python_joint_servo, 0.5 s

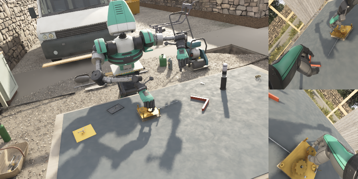R joints 70 16 -64 76 34 -67 39, 643 3 821, 3 -2 -100, 97 26 3, 19, tips 15 23 124, 16 69 125, 6 45 63, -10 43 56, -22 42 51. L joints 70 81 -46 117 83 -69 15, 500 300 991, 0 0 -100, -94 34 0, 29, tips 15 -16 124, 15 -77 125, 6 -43 74, -10 -40 66, -21 -39 59. Torso joints 204. Base. Camera 1678 -282 1563, -87 16 -47, 26 96 -14
right.servo_j([1.226, 0.277, -1.125, 1.325, 0.585, -1.172, 0.686])
right.gripper.move(0.019)
right.move_thumb(0.015, 0.023, 0.124)
right.move_index(0.016, 0.069, 0.125)
right.move_middle(0.006, 0.045, 0.063)
right.move_ring(-0.010, 0.043, 0.056)
right.move_little(-0.022, 0.042, 0.051)
left.servo_j([1.225, 1.406, -0.811, 2.037, 1.443, -1.201, 0.263])
left.gripper.move(0.029)
left.move_thumb(0.015, -0.016, 0.124)
left.move_index(0.015, -0.077, 0.125)
left.move_middle(0.006, -0.043, 0.074)
left.move_ring(-0.010, -0.040, 0.066)
left.move_little(-0.021, -0.039, 0.059)
torso.move(0.204)
base.move(0.000, 0.000, 0.000)

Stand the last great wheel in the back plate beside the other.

right.servo_j([1.227, 0.272, -1.125, 1.323, 0.583, -1.175, 0.690])
right.gripper.move(0.004)
right.move_thumb(0.018, 0.041, 0.120)
right.move_index(0.017, 0.054, 0.121)
right.move_little(-0.021, 0.042, 0.052)
left.move_thumb(0.015, -0.017, 0.124)
